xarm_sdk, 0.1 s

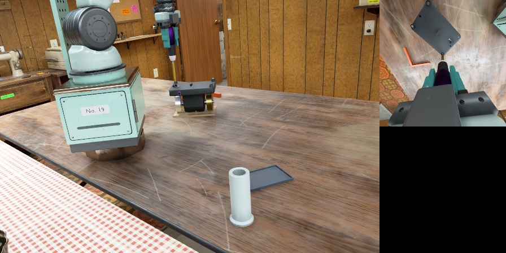R 211 349 279, 0 0 -100, -73 -68 0, 35. Camera 243 -975 408, 0 94 -35, 99 -4 -10
arm.set_servo_cartesian([211.0, 349.2, 278.9, -179.9, 0.0, -46.9])
arm.set_gripper_position(317)

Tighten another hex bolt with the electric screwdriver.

arm.set_servo_cartesian([211.2, 348.6, 279.9, -179.8, 0.2, -46.9])
arm.set_gripper_position(0)
